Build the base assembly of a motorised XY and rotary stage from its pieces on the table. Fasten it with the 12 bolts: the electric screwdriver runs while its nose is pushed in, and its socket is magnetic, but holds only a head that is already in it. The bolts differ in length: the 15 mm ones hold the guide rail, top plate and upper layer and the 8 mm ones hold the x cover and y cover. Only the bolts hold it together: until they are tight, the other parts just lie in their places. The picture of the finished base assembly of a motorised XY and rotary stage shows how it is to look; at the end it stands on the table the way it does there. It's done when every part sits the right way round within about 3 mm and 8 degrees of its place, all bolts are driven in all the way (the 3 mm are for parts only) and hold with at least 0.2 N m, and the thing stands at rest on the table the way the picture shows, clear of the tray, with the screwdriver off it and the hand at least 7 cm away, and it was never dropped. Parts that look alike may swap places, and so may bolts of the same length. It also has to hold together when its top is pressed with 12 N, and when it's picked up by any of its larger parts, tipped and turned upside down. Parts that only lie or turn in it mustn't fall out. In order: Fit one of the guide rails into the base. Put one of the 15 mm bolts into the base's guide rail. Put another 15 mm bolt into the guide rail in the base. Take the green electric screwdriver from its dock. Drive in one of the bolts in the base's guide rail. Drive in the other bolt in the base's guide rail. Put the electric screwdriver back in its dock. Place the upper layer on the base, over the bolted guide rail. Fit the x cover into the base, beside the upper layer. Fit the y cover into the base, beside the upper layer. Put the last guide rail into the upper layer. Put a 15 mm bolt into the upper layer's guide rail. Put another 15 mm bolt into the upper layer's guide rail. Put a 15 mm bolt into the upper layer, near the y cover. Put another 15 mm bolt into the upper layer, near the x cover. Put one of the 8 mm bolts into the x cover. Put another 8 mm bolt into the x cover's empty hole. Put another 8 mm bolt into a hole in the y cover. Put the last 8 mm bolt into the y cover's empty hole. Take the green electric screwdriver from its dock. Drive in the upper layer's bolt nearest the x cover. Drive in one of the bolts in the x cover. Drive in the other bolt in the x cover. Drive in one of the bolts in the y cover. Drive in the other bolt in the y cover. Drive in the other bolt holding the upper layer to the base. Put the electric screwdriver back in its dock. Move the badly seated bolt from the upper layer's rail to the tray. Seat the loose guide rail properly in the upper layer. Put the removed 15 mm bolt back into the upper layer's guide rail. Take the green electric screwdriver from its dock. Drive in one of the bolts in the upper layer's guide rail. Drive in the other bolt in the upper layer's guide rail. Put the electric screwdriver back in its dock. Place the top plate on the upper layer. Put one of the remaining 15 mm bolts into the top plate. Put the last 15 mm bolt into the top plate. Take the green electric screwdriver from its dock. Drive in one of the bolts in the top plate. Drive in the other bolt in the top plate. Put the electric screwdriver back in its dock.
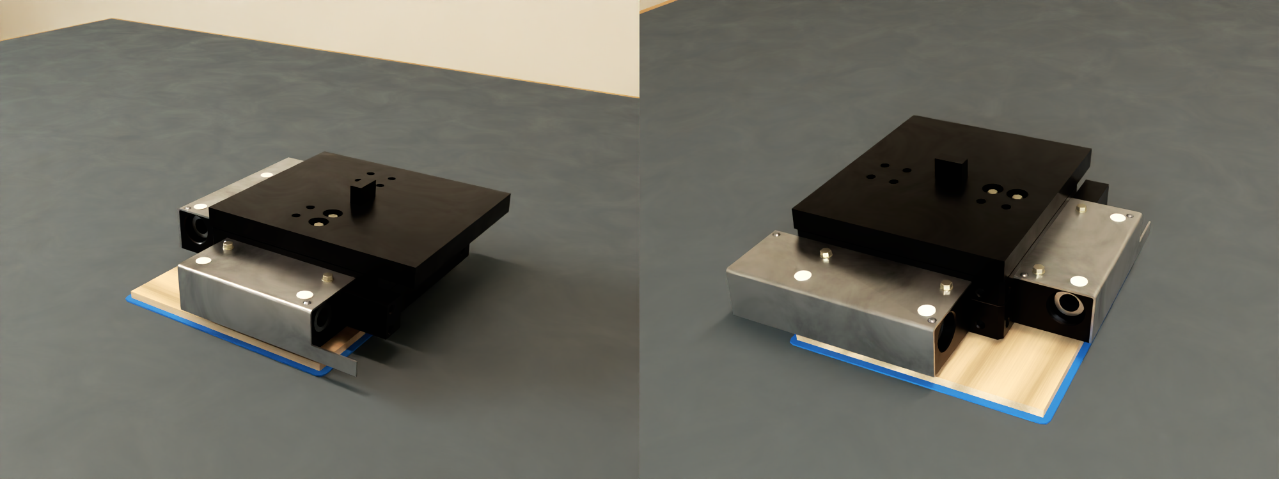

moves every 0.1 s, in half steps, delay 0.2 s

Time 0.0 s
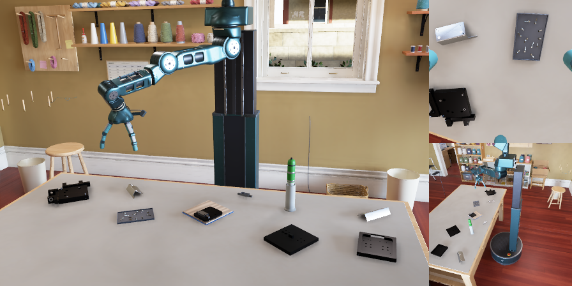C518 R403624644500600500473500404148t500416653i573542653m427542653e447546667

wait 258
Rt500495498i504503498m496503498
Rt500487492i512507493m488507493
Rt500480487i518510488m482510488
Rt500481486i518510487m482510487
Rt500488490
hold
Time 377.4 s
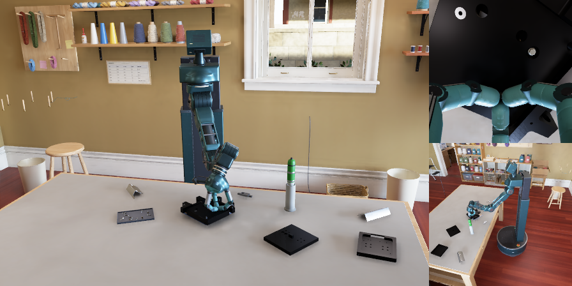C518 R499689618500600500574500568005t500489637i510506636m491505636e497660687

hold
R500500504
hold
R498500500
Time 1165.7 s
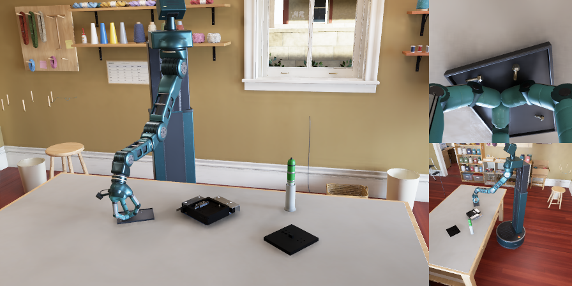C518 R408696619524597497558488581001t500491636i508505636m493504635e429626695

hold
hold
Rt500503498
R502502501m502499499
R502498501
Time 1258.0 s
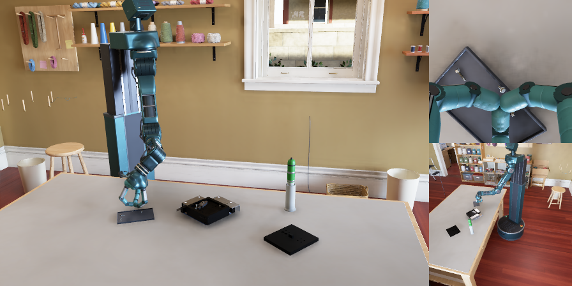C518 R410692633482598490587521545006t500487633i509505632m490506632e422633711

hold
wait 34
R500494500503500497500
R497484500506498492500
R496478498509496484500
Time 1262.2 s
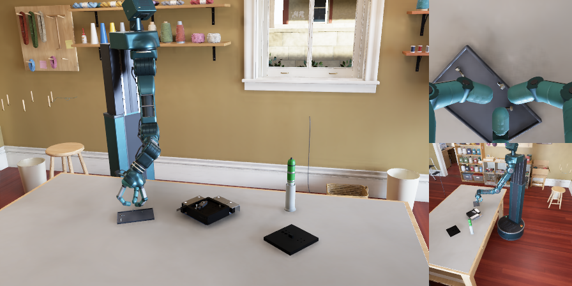C518 R410689633493600496588508547019t500482636i515509637m484509636e420632709

R500512500
R500502500
hold
hold
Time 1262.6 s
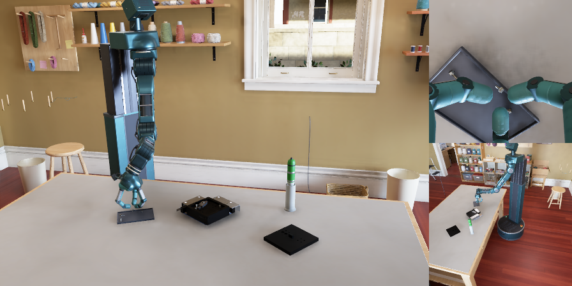C518 R410691633500600501587500549019t500482636i515509637m484509636e418631707

hold
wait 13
Rt500504500i497498500m502499500
R500504500t500505500m504498500
R500510500t500501500i499499500m502499500
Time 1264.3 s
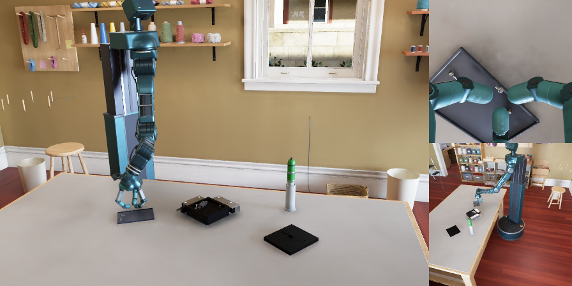C518 R410691633500600501587500549019t500482636i515509637m484509636e418631707

R500514500t500502499i497498498m503498499
R500516500i497498498
R500514500t500502499
R501512501t500502499i498499499m502499499
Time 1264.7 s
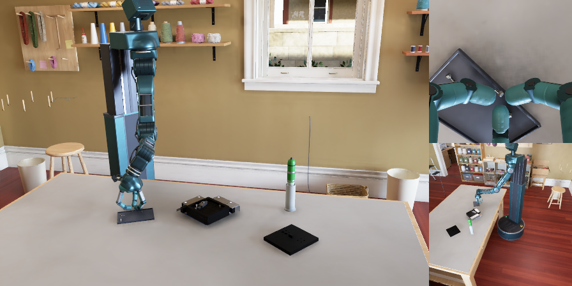C518 R410693633500600501587500549012t500486636i512507636m487507636e418631707

R501506499
Rt500499501i502501501m500500501
Ri502501502
hold
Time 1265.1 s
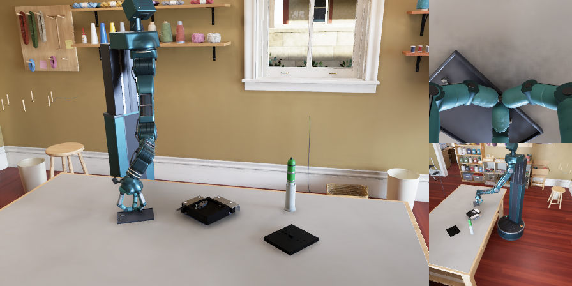C518 R410696633500600501587500549007t500488635i510506635m489506635e418630707

Rt500501500i499500500m501500500
Rt500502499i497498498m503499498
Rt500502499
hold
Rt500501500m501499500
Rt500501500
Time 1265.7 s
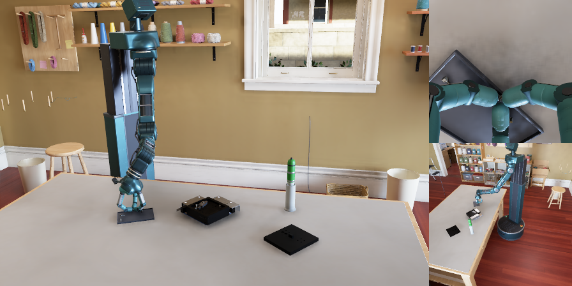C518 R410695633500600501587500549006t500488635i509505635m490506635e418630707

hold
Rt500501500i499499500m501499500
hold
Rt500501500
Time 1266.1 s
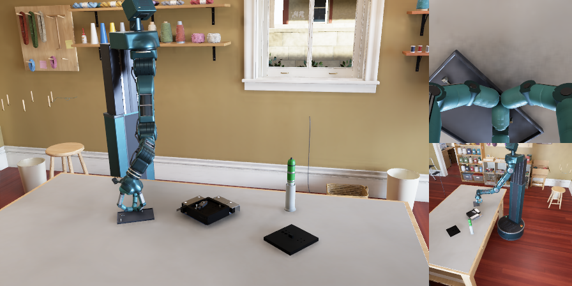C518 R410695633500600501587500549004t500489635i509505634m491505635e418630707

Rt500501500
Ri499499500m501499500
Rt500501500
hold
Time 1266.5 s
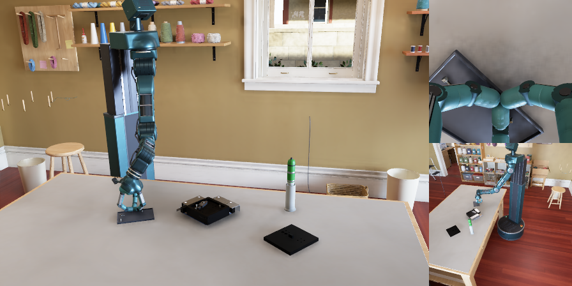C518 R410695633500600501587500549002t500490635i508505635m492505635e418630707

R499500496i498499499m502499499
R501498489t500501500
R502498482
R504500480
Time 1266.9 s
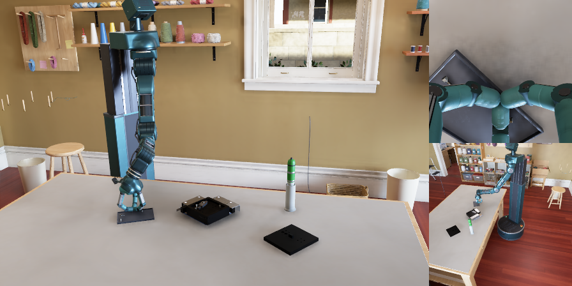C518 R410695633500600501587500549002t500490635i508505635m492505635e418630706

R507500481
R505500482
R502500485
Rt500501499
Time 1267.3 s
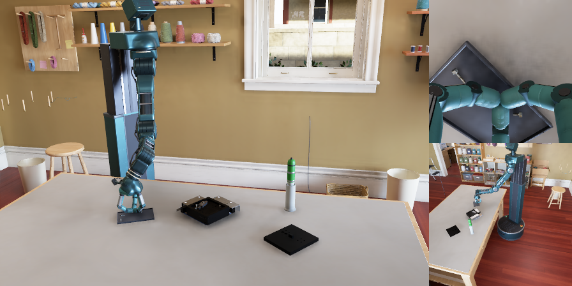C518 R411695629500600501587500549001t500491635i508504635m492505636e419627702

R500500497t500501500i499500500m501500500
Rt500499501i502501501m499501501
Rt500495501i505503501m495503501
hold
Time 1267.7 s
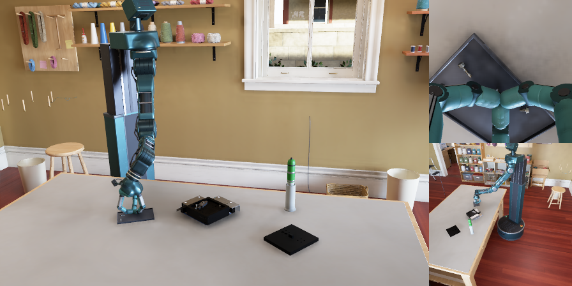C518 R411695627500600501587500549001t500491635i507504635m493504635e419625700

Ri503502501
Rm499500500
R500498500t500499500i501501500m499501500
R500492500
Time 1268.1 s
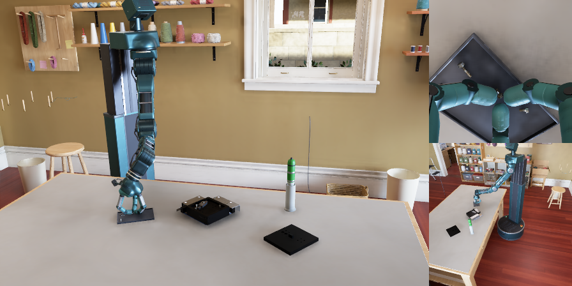C518 R411695627500600501587500549011t500486636i512507636m488507636e419625700

R501484501t500494500i505503500m495503500
R501478501t500492500i507504500m493504500
R500482503
R500490500
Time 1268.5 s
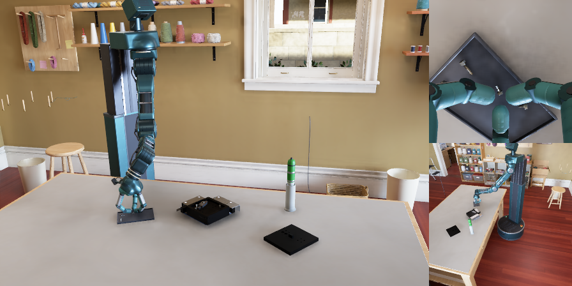C518 R411693627500600500587500549017t500482636i515508636m485509636e419625700

hold
hold
hold
hold
hold
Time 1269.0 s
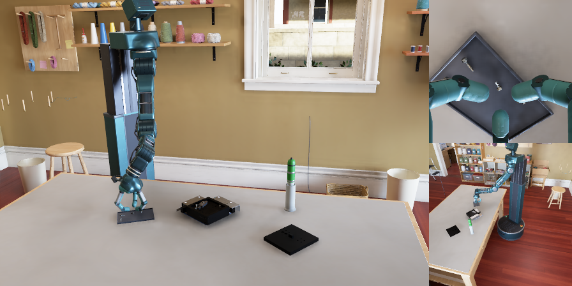C518 R411691627500600501587500549028t500477636i519511636m481511636e419626701

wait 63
R500496500t500501500m501500500
R499476501i499500500
R499452501t500503500i497499500m503498500
R500428500t500502499i497498499m503498499
R503418500500500500500t500506497i493496496m507496496
R503430500t500510494i488493491m512493491
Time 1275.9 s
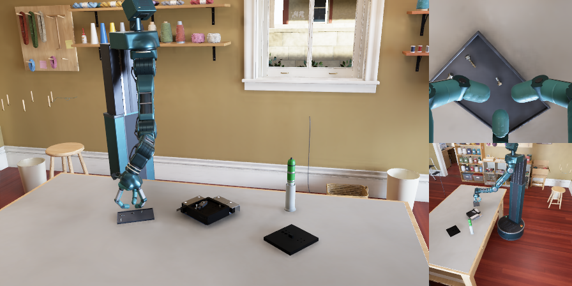C518 R411687627500600500587500549026t500479636i519511636m482511636e419626701

R500452500t500511494i487493491m513493491
R500476500t500507497i492495495m508495495
Rt500493505i508505507m492505507
R500500500t500491506i509505507
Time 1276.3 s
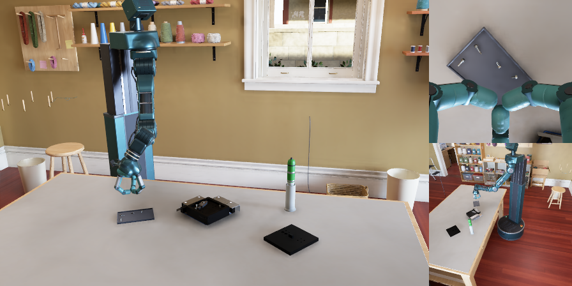C518 R411673627500600500587500549002t500489631i508504629m492504629e419626701

hold
hold
R501500499 B498500503
R511500501500498500500i500500501 B493500513
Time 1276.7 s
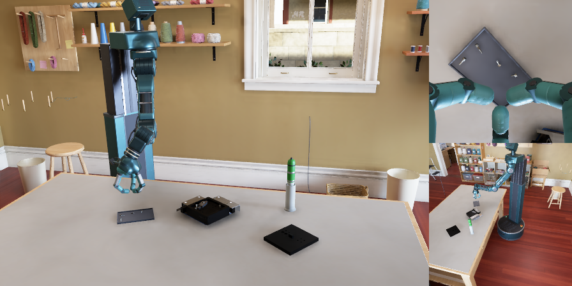C518 R411672627500600500587500549017t500482636i515509635m486508636e419625700

R528500505500494500500 B485500528
R549498510500490500500 B476499544
R561496517500488500500 B469498557
R564496521499486498500 B463498567
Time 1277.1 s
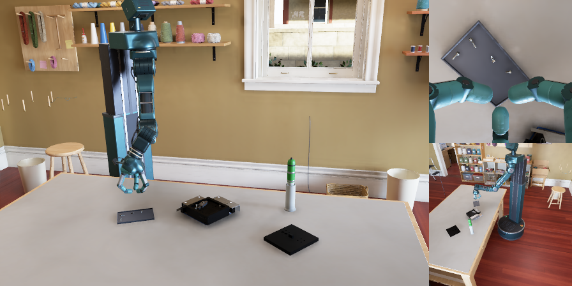C518 R416672629500600501585500553020t500481636i516509636m485509636e420625703

R554498521499488498500 B459497573
R541500516500492500500 B456497578
R530502515500494500500 B456496580
R516500510 B457497578
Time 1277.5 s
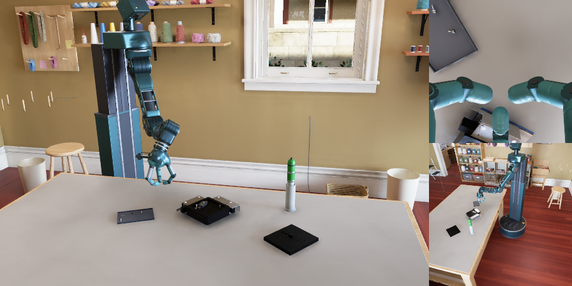C518 R442672649500600500568500574019t500481636i516509637m485509636e426627721

R503500503 B459497573
R490500489500502500500 B463497565
R479500479500504500500 B469498555
R469502469500508500500 B476498541
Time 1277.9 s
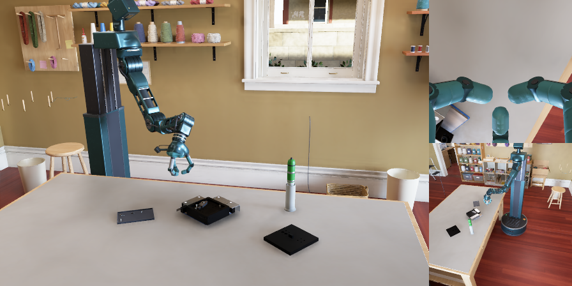C518 R457672676500600500548500588019t500481636i516509637m485509636e424627741

R459502460500512500500 B484499525
R453502456502512500500 B493499512
R452502453500512500500 B504499501
R461502462500512500500 B516499499
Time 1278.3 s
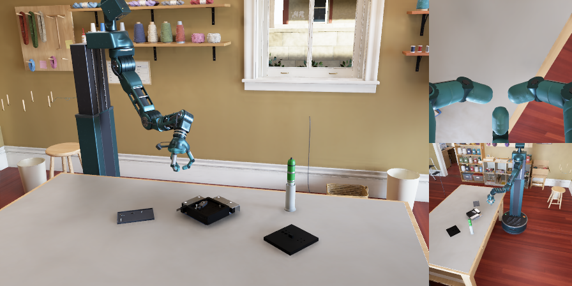C518 R455672685500600500541500591019t500482636i516509637m485509636e418626748

R478502475 B529499500
R494502491 B541500503
R506502499 B551500504
R509502503 B559500502
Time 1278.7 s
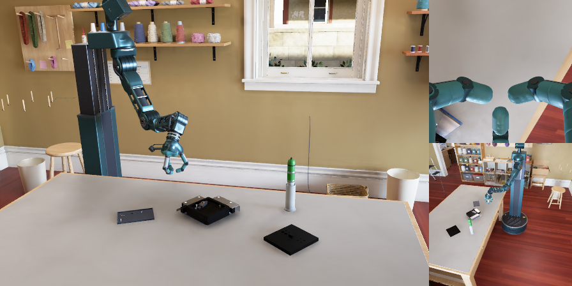C518 R451671676501600500548499588019t500482636i516509637m485509636e419625743

R502502500 B565500501
B569500501
B569500501
R500500500 B567500500
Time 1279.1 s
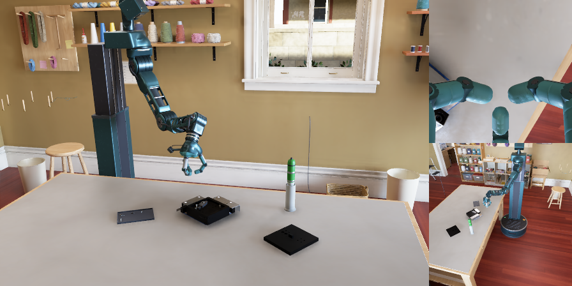C518 R474672671500600500547500588019t500482636i516509637m485509636e442625738

R498498500500502500500 B563500500
B556500500
R496498501 B548500500
B537500500
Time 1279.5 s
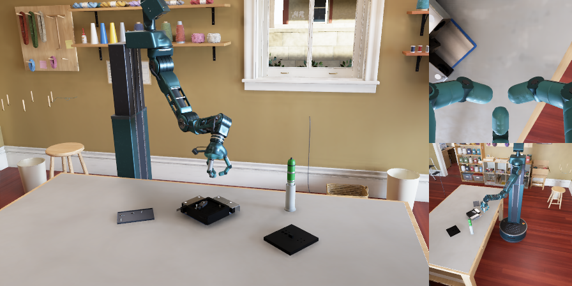C518 R501672665500600500548500588019t500482636i516509637m485509636e469625731

B525500500
B512500500
R492496499 B504500496
R485496494500502500500 B502500488
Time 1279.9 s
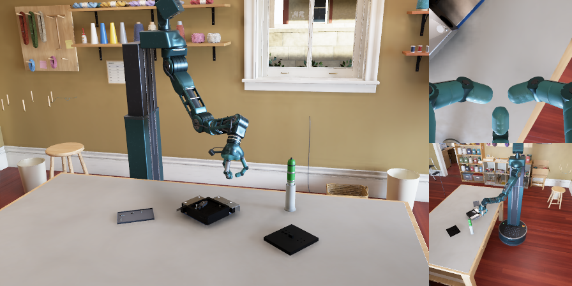C518 R517672661500600500548500588019t500482636i516509637m485509636e484625728

R477498484500504500500 B505500477
R472502477500508500500 B509499467
R466502474500510500500 B512499458
R464502477500510500500 B514499451
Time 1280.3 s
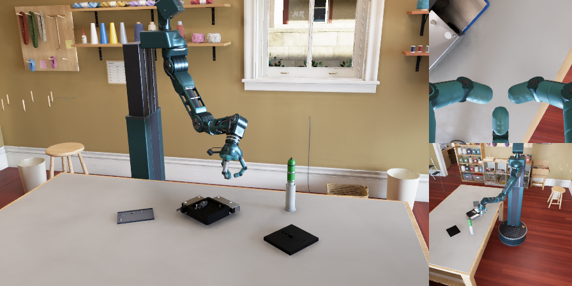C518 R513671658500600500551500586019t500482636i516509637m485509636e484625725

R464500482500508500500 B516499445
R466500485500506500500 B519499437
R468500488500506500500 B521498431
R470502488500506500500 B522498425
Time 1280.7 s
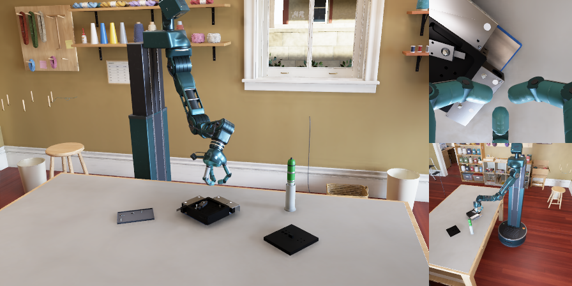C518 R494672642500600500567500574019t500482636i516509637m485509636e479625714

R474502492500506500500 B522498422
R478500496500506500500 B524498418
R478498499 B525498415
R483498500500504500500 B525498414
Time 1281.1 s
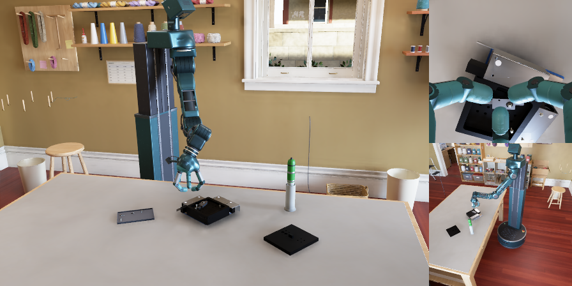C518 R467672628500600500584500555019t500482636i516509637m485509636e470624702

R492500499 B524498414
R496500498 B524498415
R499500499 B524498418
R504500498500498500500 B523498421
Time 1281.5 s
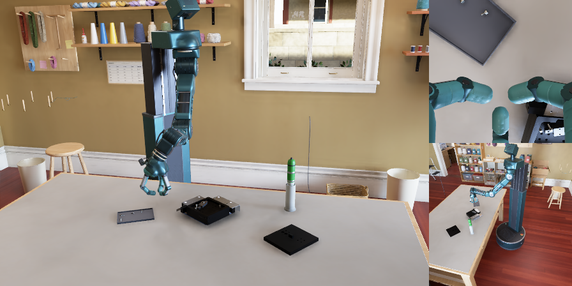C518 R436672620500600500595500530019t500482636i516509637m485509636e459624690

R511500499 B522498425
R517500497500496500500 B520498430
R521500492499496502500 B518498438
R525498488500494500500 B516498445
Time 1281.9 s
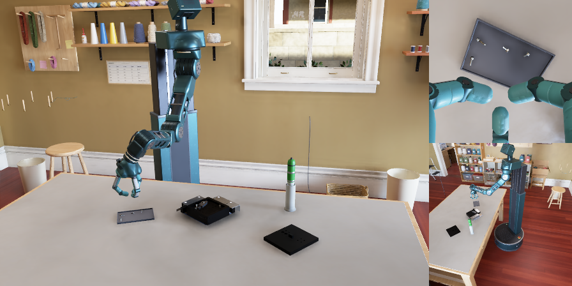C518 R410672620501600500600499508019t500482636i516509637m485509636e448624683

R529498487500494500500 B513499453
R531498485500492500500 B511499460
R535500484500492500500 B508499469
R534500485500492500500 B506499478
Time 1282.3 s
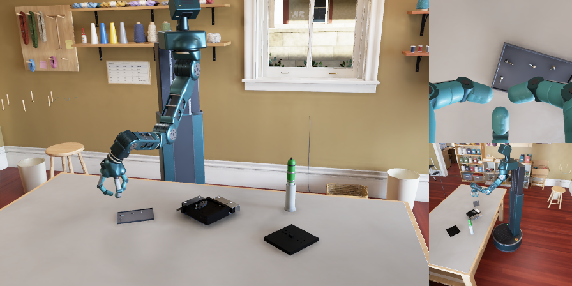C518 R396672620500600500600500495019t500482636i516509637m485509636e442624678

R538500482500492500500 B503499488
R540500482500492500500
R537500483500492500500
R525500489500494500500
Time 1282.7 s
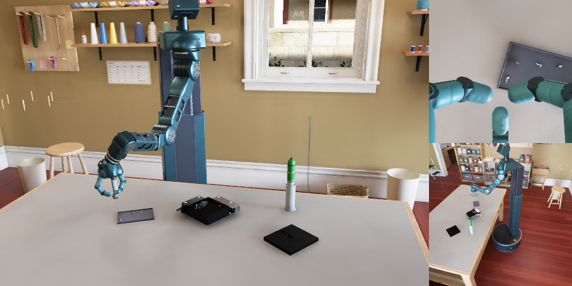C518 R395672618500600500600500495019t500482636i516509637m485509636e442625676

R513498494
R505500497
R503500499
R503500499
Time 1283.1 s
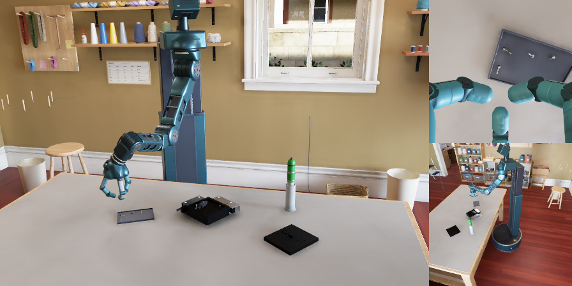C518 R401672616500600500600500499019t500482636i516509637m485509636e444625675

R503498499500498500500
hold
hold
B500500500
